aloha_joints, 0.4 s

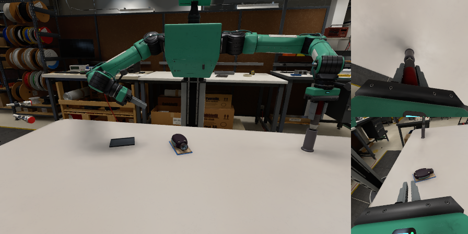R joints 42 51 -49 99 -62 79 -77, 508 -179 943, -29 80 -53, 94 34 0, 10. L joints 65 87 -78 104 -95 77 -148, 461 560 917, 0 0 -100, 26 -97 0, 30. Torso joints 664. Base. Camera 1291 103 1170, -93 -16 -33, -17 99 0
[1.134, 1.518, -1.370, 1.816, -1.650, 1.345, -2.576, 0.27, 0.728, 0.883, -0.847, 1.727, -1.083, 1.374, -1.351, 0.09, 0.664, 0.000, 0.000, 0.000]

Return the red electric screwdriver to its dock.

[1.128, 1.516, -1.372, 1.813, -1.653, 1.337, -2.575, 0.00, 0.727, 0.883, -0.847, 1.727, -1.083, 1.374, -1.352, 0.09, 0.664, 0.000, 0.000, 0.000]
